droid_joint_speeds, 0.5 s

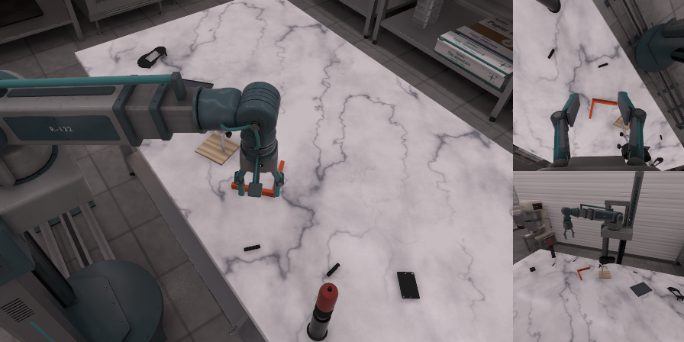R joints 43 99 41 41 1 -99 -96, 446 -362 275, 2 2 -100, -80 59 0, 62. Torso joints 691. Base. Camera 137 -810 972, 36 54 -76, 83 -56 0

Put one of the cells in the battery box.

[0.00, -0.18, -0.008, -0.008, 0.00, 0.17, 1.26, 0.52, 0.000, 0.000, 0.000, 0.000]
